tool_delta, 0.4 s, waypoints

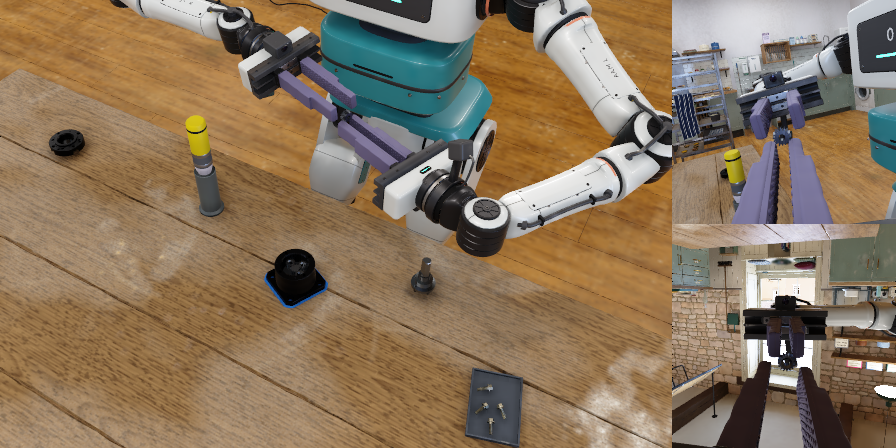R 7 624 801, 65 0 -76, 76 -13 64, 26. L 25 653 783, -65 0 76, 76 0 65, 11. Base. Camera 945, 0 74 67, 100 0 0

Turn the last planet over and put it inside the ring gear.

R500500503500500500496 L500500500500500500497 B500500500
